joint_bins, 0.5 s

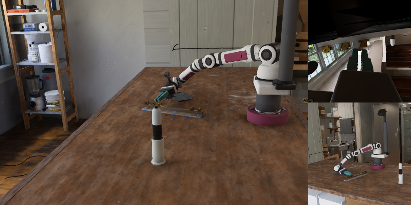R joints 36 96 32 27 127 19, 500 -79 53, 27 96 -11, -93 29 25, 6. Camera 206 1356 516, 20 -93 -31, -98 -20 -4

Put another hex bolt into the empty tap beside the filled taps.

128 133 120 128 130 130 17
